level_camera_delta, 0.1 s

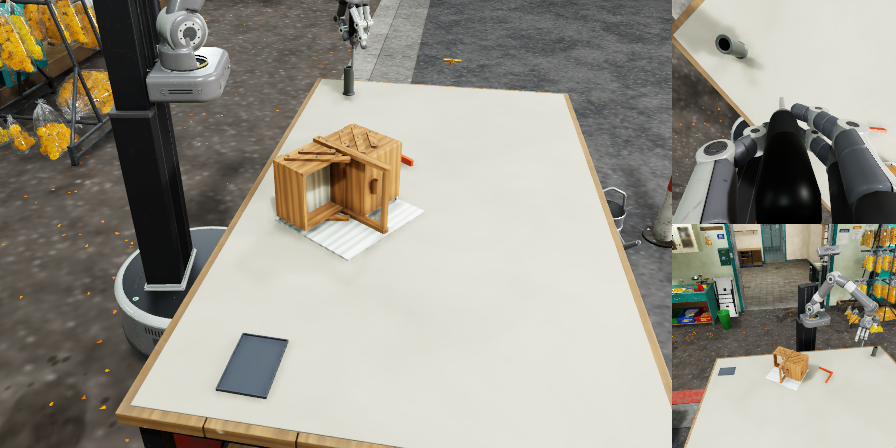R 48 582 2024, 0 100 -3, 66 -2 -75, 15, tips 0 -22 175, 30 17 178, 0 17 177, -30 95 176. Base. Camera 855, 0 55 84, 100 0 0

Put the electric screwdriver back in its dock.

R497505549500497499486t500521491i500481492m500488496r500500500
